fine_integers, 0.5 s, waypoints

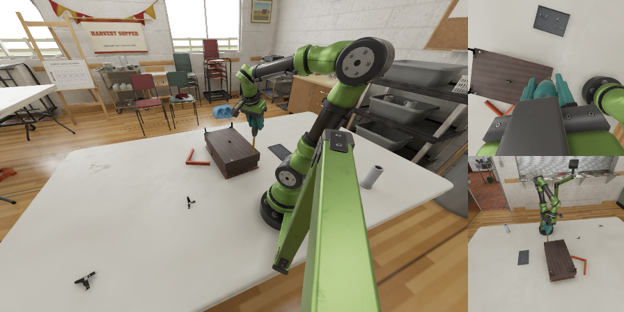R 190 -196 252, -11 -36 -93, -97 26 1, 39. Camera 16 421 561, 33 -73 -60, -91 -41 0
18964,-19641,25230,17106,-22306,3275,3853

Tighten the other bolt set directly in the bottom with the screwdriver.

18959,-19642,24789,17109,-22309,3283,2853
